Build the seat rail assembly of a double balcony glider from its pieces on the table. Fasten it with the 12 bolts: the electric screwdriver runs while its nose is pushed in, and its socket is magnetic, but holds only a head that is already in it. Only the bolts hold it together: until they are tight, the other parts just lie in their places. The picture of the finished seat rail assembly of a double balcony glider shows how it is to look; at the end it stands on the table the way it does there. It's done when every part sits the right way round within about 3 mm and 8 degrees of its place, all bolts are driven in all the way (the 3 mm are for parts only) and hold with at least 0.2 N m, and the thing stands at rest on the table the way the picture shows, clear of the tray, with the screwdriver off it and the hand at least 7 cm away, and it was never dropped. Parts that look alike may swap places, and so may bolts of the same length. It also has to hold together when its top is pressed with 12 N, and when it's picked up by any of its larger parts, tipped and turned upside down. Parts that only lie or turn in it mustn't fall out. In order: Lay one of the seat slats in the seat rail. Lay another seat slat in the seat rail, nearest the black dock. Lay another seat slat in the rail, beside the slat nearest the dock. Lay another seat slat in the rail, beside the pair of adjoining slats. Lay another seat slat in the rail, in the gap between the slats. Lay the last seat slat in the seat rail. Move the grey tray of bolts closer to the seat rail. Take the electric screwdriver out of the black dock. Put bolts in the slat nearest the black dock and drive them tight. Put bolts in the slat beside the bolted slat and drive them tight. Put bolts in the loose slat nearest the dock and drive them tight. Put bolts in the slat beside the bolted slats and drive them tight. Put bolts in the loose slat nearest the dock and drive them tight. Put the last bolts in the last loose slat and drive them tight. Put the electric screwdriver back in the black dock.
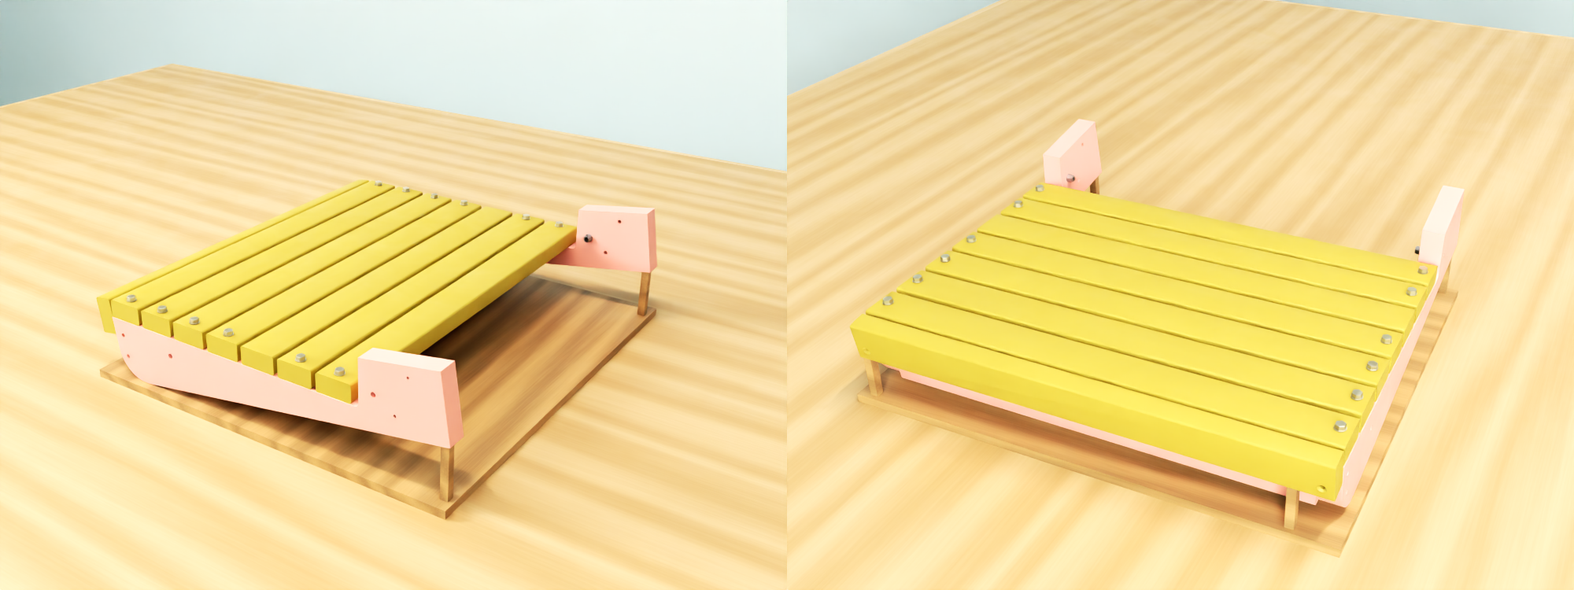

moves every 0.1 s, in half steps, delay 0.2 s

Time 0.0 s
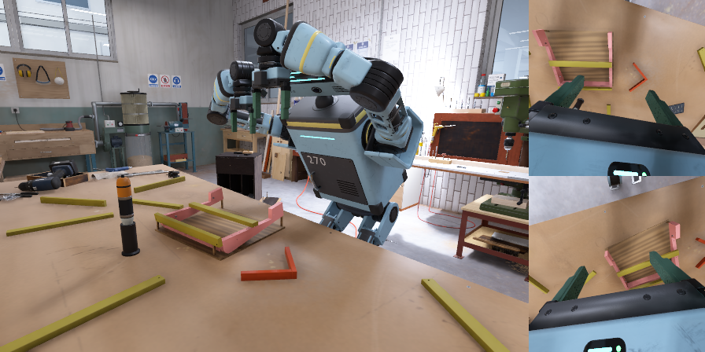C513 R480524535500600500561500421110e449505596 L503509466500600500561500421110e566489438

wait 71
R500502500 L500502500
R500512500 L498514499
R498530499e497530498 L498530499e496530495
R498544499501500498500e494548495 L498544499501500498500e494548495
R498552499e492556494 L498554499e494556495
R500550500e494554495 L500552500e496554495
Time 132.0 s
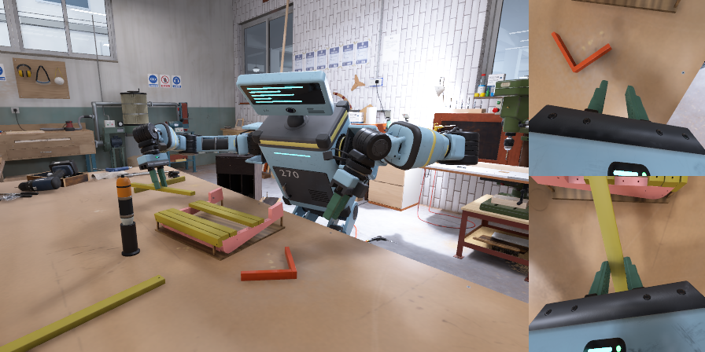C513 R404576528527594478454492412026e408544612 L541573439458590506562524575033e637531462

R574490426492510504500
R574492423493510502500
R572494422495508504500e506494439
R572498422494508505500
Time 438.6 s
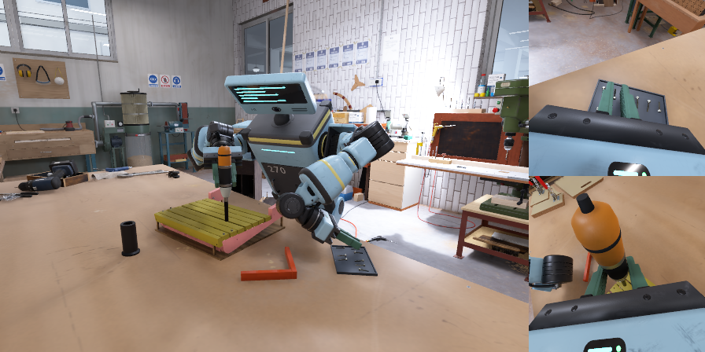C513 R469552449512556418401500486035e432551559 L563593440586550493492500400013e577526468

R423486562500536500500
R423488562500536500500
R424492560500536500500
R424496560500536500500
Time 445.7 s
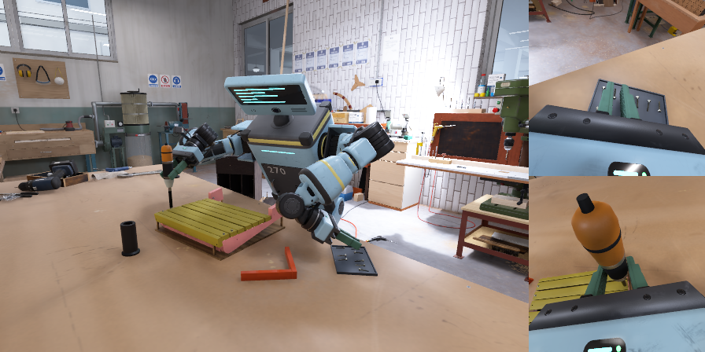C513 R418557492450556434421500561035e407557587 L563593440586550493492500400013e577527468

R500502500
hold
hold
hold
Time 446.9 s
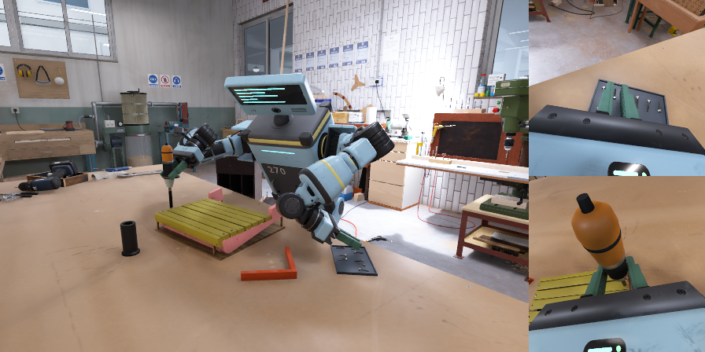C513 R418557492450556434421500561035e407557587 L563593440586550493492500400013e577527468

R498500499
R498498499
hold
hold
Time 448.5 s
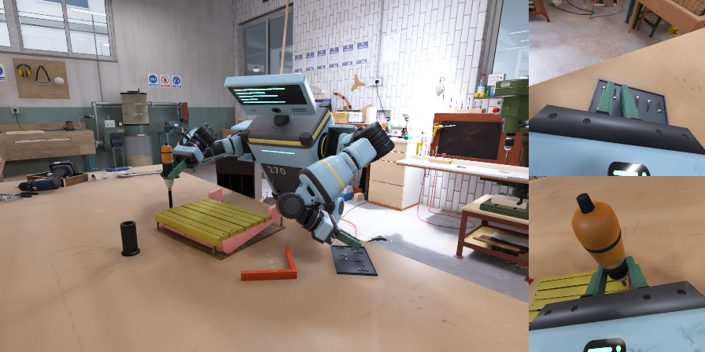C513 R418557492450556434421500561035e407557587 L563593440586550493492500400013e577527468

hold
hold
hold
hold
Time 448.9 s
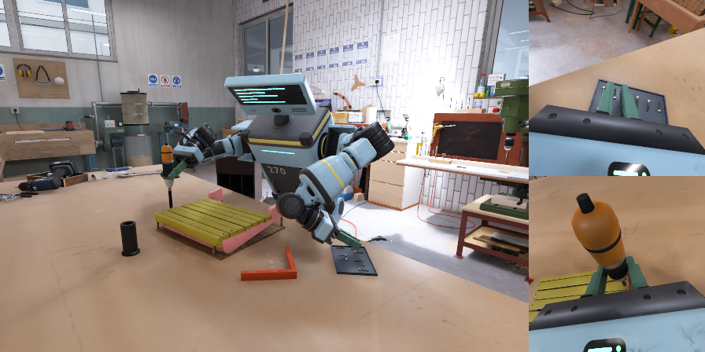C513 R418557492450556434421500561035e407557587 L563593440586550493492500400013e577527468

hold
R498504499
hold
R500506500
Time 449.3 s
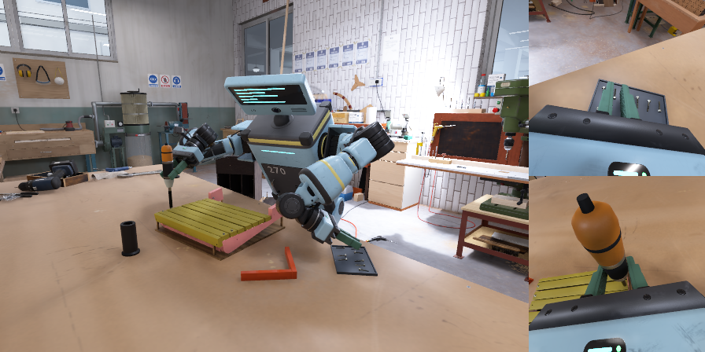C513 R418557492450556434421500561035e407557587 L563593440586550493492500400013e577527468

R500506500
hold
R498508499
hold
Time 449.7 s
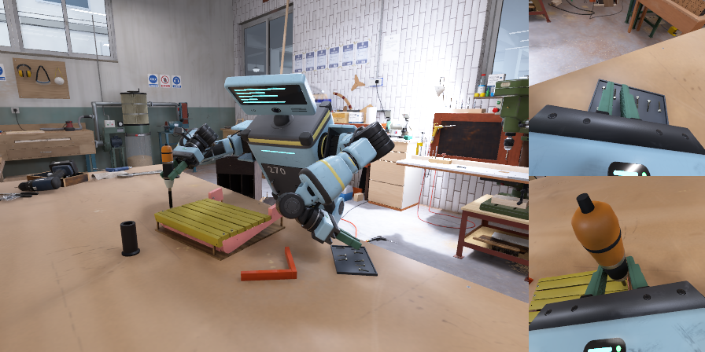C513 R418557492450556434421500561035e407558587 L563593440586550493492500400013e577527468

hold
hold
R501506498
R498508499
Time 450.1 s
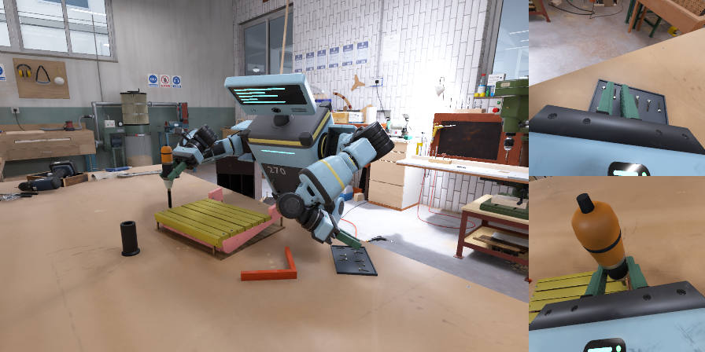C513 R418557492449556434421500561035e407558587 L563593440586550493492500400013e577527468

hold
hold
R501508498
hold
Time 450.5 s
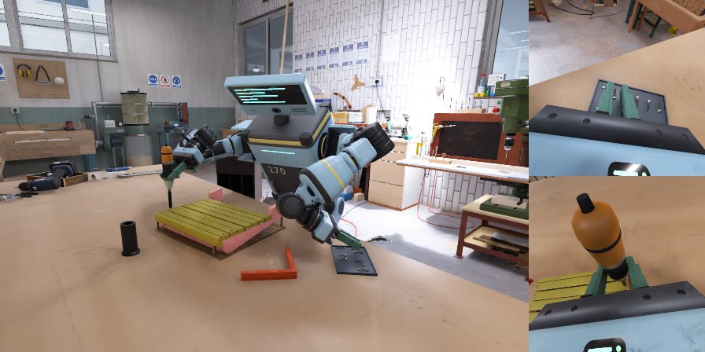C513 R417557492449555434421500561035e407558587 L563593440586550493492500400013e577527468

hold
hold
R499508502
R502508501
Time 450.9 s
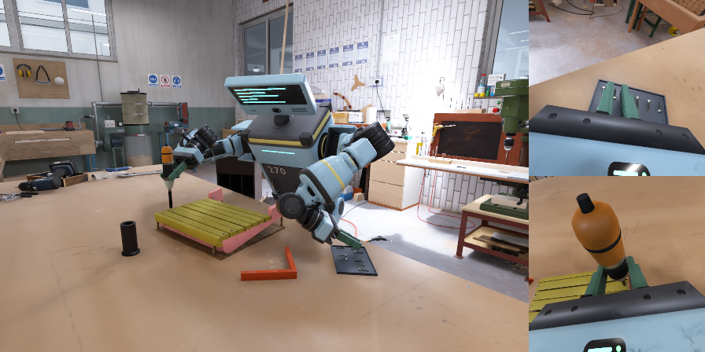C513 R418557491449555434421501561035e407558587 L563593440586550493492500400013e577527468

hold
hold
hold
R496510502
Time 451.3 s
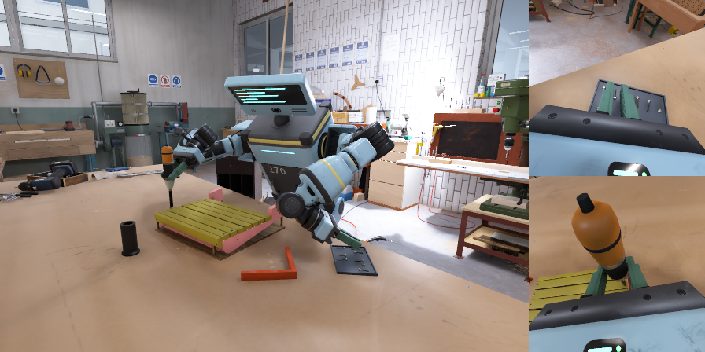C513 R419557491450556434421502561035e407558587 L563593440586550493493500400013e577527468

hold
hold
R502508494
R496508495
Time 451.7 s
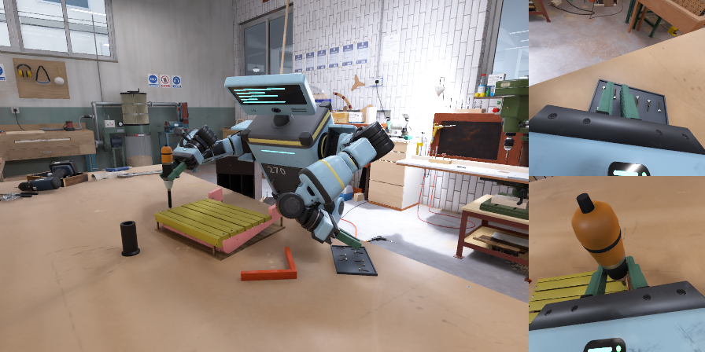C513 R418558492449557435421499561035e407558587 L563593441586550493492500400013e577527468

hold
hold
hold
hold
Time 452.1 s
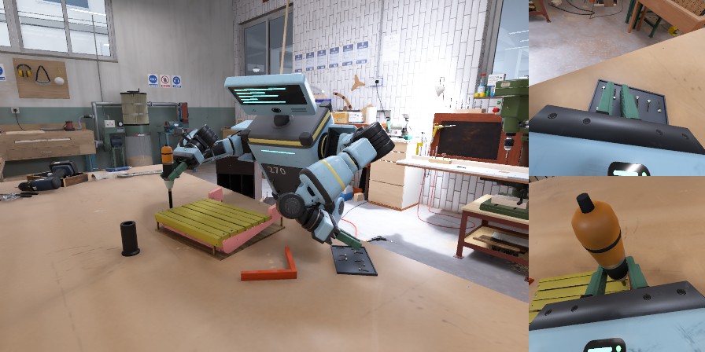C513 R418557491449555434421501561035e407558587 L563593440586550493492500400013e577527468

hold
hold
Re527556485
hold
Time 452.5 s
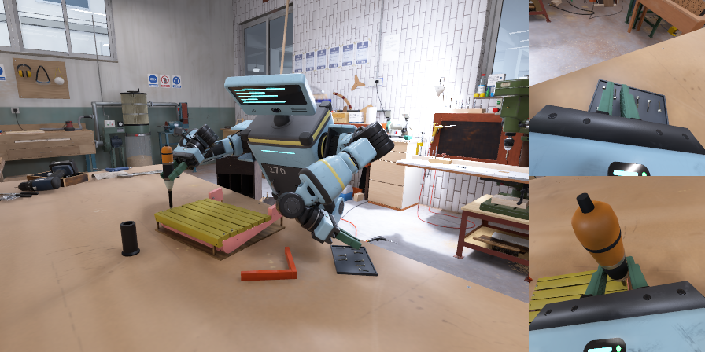C513 R418557492450556434421501561035e407558587 L563593440586550493492500400013e577527468

R499506502
R503500500
R502500497
R498500496
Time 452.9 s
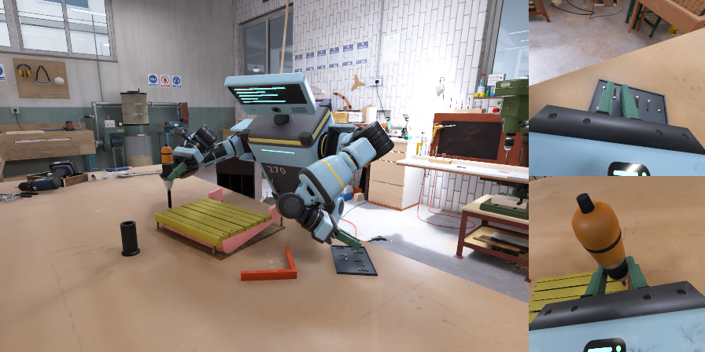C513 R418557492449556435421500561035e411564585 L563593440586550493492500400013e577526468

R496500499
hold
hold
hold
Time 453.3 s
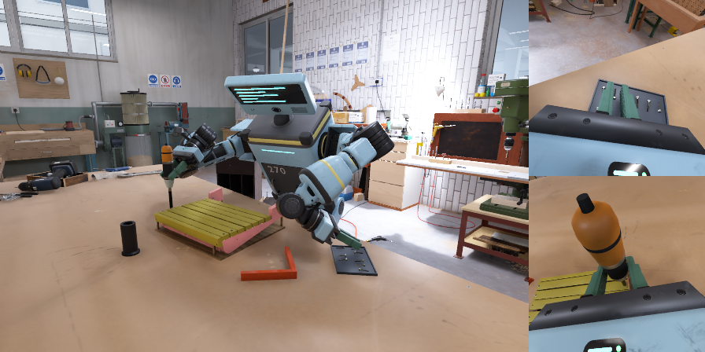C513 R418557492450556434421501561035e411564585 L563593440586550493492500400013e577526468

hold
hold
hold
hold
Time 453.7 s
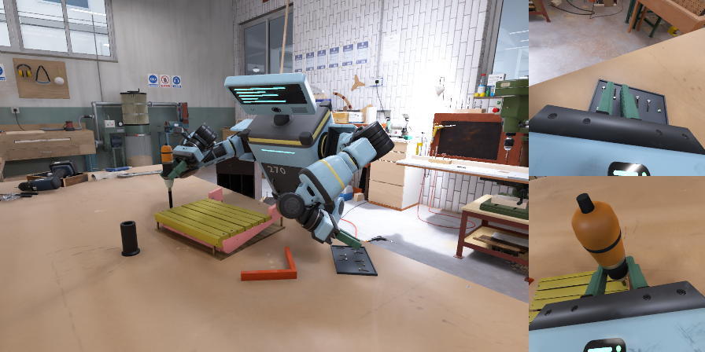C513 R418557492450556434421501561035e411564585 L563593440586550493492500400013e577526468

hold
hold
hold
hold
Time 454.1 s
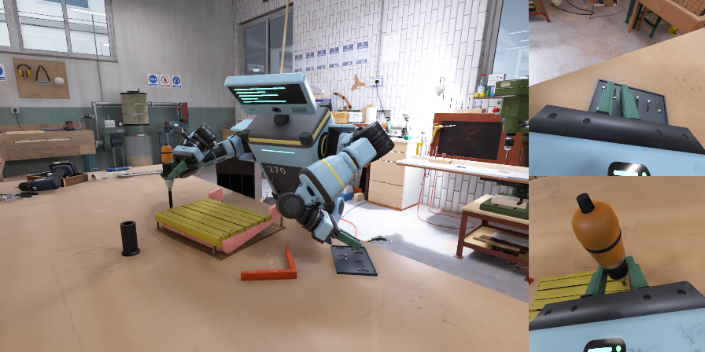C513 R418557492450556434421501561035e411564585 L563593440586550493492500400013e577526468

hold
hold
hold
R498496499
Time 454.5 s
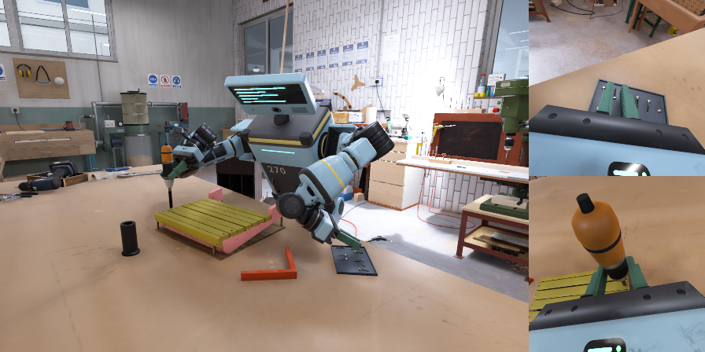C513 R418557492450556434421501561035e411564585 L563593440586550493492500400013e577526468

R497488500
R498484499e494480498
R500480500
R502486501e494480501
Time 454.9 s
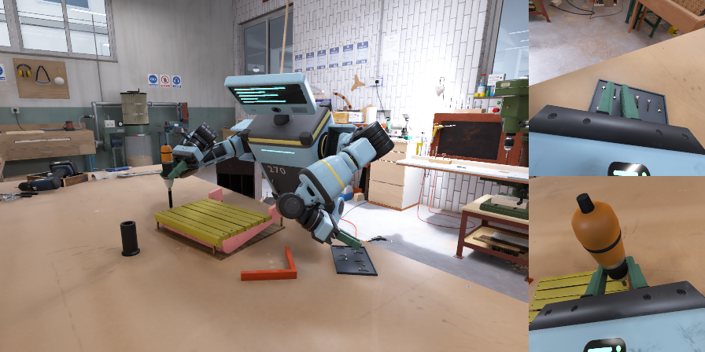C513 R418556491450557435421500561035e410562585 L562594440586550493492500400013e577526468

hold
hold
hold
hold
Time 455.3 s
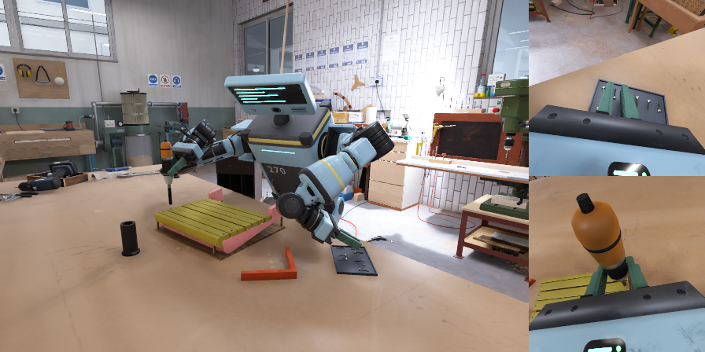C513 R418554492450557435421500561035e409560585 L563593440586550493492500400013e577526468

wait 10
R502498497
R507500490e499488494
R510502490
R509504492e500486497
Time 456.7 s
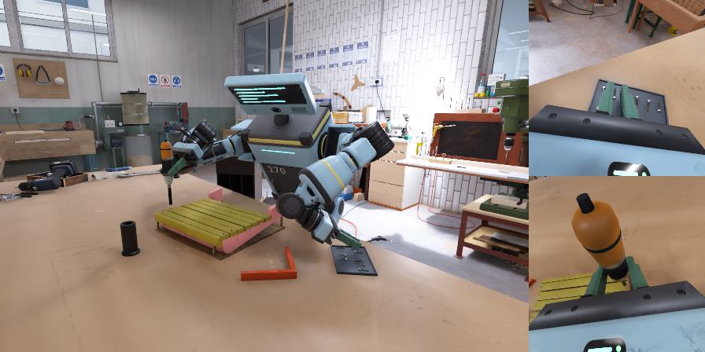C513 R418554490450557435421500561035e410559584 L562593440586550493492500400013e577526468

R505504494
hold
hold
hold
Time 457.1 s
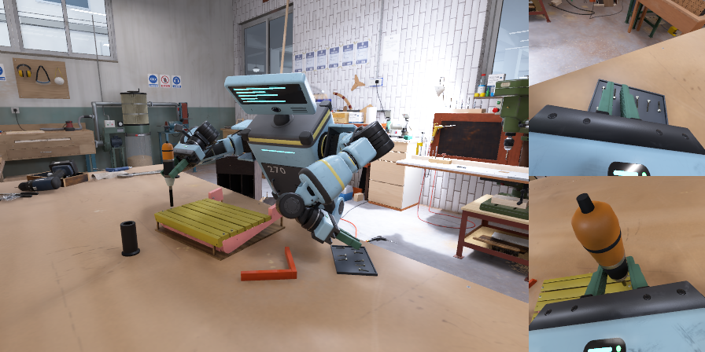C513 R419555489450557435421500561035e410557584 L563593440586550493492500400013e577526468

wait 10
R498500506
R496502512
R493502512
R494502508
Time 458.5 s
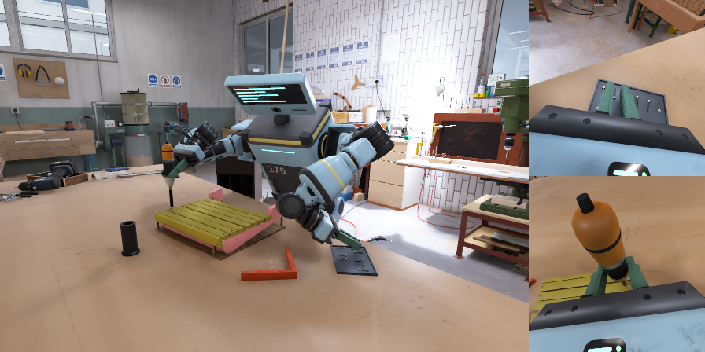C513 R419555490450557435421500561035e409558585 L563593440586550493492500400013e577526468

R496502505
R498502503
R499504502
R500504503
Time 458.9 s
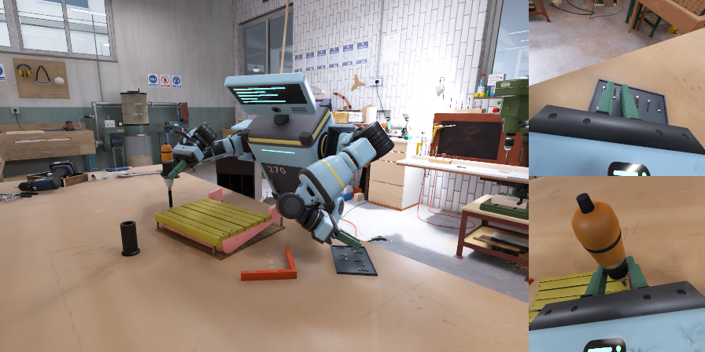C513 R418556491450557435421500561035e408558586 L563593440586550493492500400013e577526468

hold
hold
hold
hold
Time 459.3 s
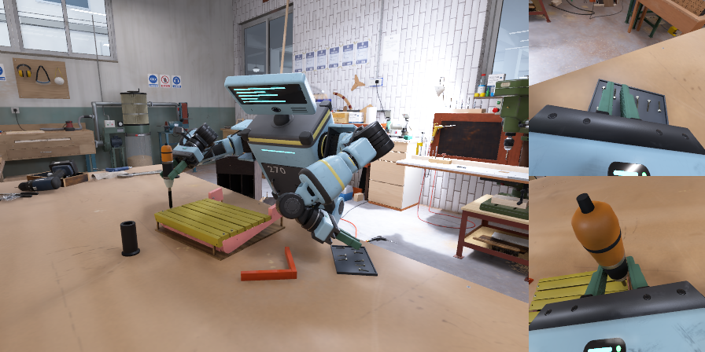C513 R418557492450556434421500561035e408559587 L563593440586550493492500400013e577526468

hold
hold
hold
hold
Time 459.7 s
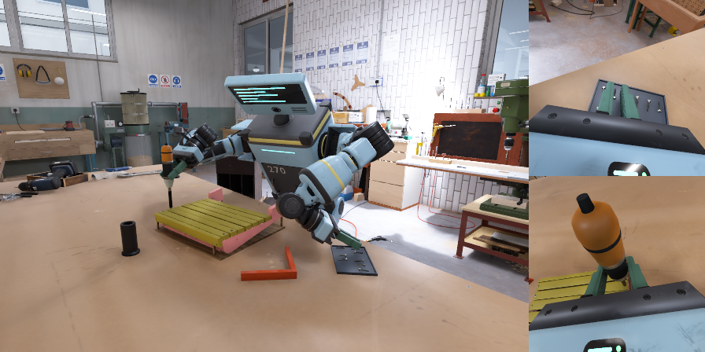C513 R418557492450556434421500561035e408559587 L563593440586550493492500400013e577526468

hold
hold
hold
hold
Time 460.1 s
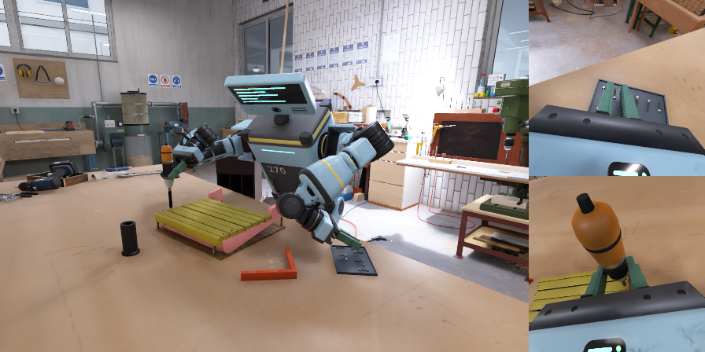C513 R418557492450556434421500561035e408559587 L563593440586550493492500400013e577526468

hold
R500502500
R500504500
R500506500
